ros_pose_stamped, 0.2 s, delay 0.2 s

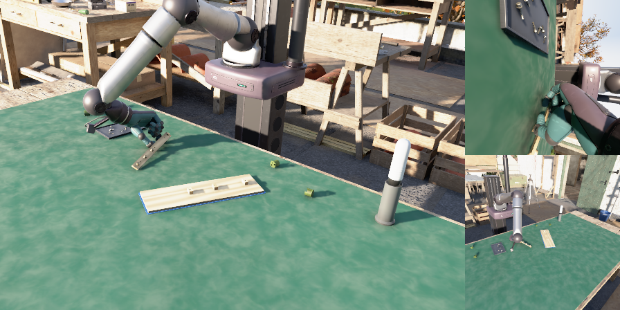R 437 -18 10, -30 64 -71, -90 -43 0, 8, tips 18 31 106, 18 64 108, 6 44 74, -10 40 66, -22 39 59. Base. Camera 1290 919 604, -71 -54 -44, -62 78 5
pose: {position: {x: 0.4374, y: -0.0179, z: 0.0096}, orientation: {x: -0.782, y: 0.494, z: 0.321, w: 0.204}}
gripper: {position: 0.0081}
thumb: {thumb_x: 0.0177, thumb_y: 0.0307, thumb_z: 0.1063}
index: {index_x: 0.0180, index_y: 0.0638, index_z: 0.1080}
middle: {middle_x: 0.0061, middle_y: 0.0438, middle_z: 0.0738}
ring: {ring_x: -0.0099, ring_y: 0.0399, ring_z: 0.0659}
little: {little_x: -0.0218, little_y: 0.0395, little_z: 0.0590}
base: {forward: 0.0000, left: 0.0000, turn_left: 0.000}

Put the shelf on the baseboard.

pose: {position: {x: 0.4328, y: -0.0084, z: 0.0117}, orientation: {x: -0.782, y: 0.493, z: 0.322, w: 0.204}}
gripper: {position: 0.0082}
thumb: {thumb_x: 0.0177, thumb_y: 0.0305, thumb_z: 0.1063}
index: {index_x: 0.0179, index_y: 0.0639, index_z: 0.1080}
ring: {ring_x: -0.0100, ring_y: 0.0400, ring_z: 0.0656}
little: {little_x: -0.0215, little_y: 0.0395, little_z: 0.0587}
base: {forward: 0.0000, left: 0.0001, turn_left: 0.000}
